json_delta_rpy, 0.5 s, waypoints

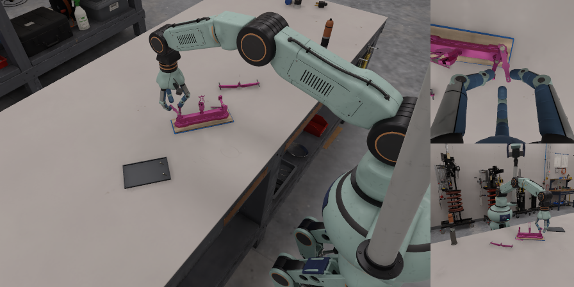R 662 21 87, 0 0 -100, 84 54 0, 32, tips 0 -24 146, 20 12 146, -20 12 146. Base. Camera -14 649 836, 42 -54 -73, -79 -61 -1

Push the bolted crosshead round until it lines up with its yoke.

{"arm": {"position": {"x": 0.1, "y": -0.4, "z": -0.7}, "rotation": {"roll": 0.0, "pitch": 0.0, "yaw": -0.7}, "thumb": {"thumb_x": 0.0, "thumb_y": 0.5, "thumb_z": 0.5}, "index": {"index_x": -0.8, "index_y": -0.4, "index_z": 0.3}, "middle": {"middle_x": -0.7, "middle_y": 0.4, "middle_z": 0.0}}}
